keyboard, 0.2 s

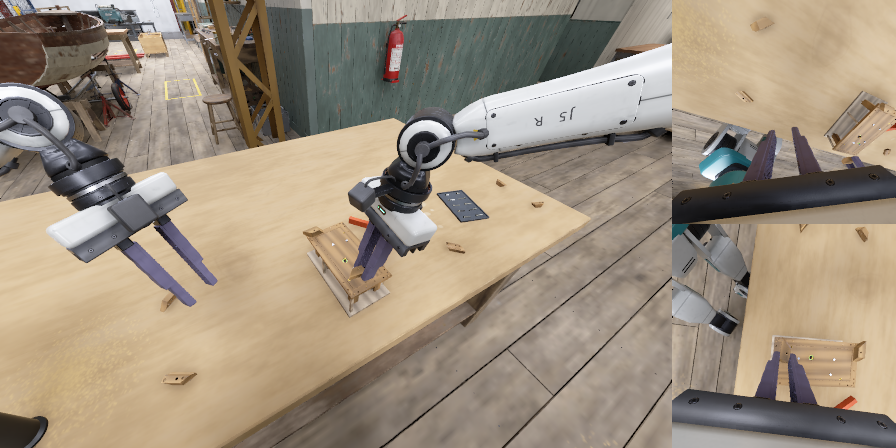R 55 374 276, -21 98 -1, -46 -9 88, 16. L -216 327 205, 37 91 -20, 47 0 88, 29. Base. Camera 1252, 0 68 73, 100 0 0

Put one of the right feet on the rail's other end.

R> d5 f5 s8 q2 l7 x6
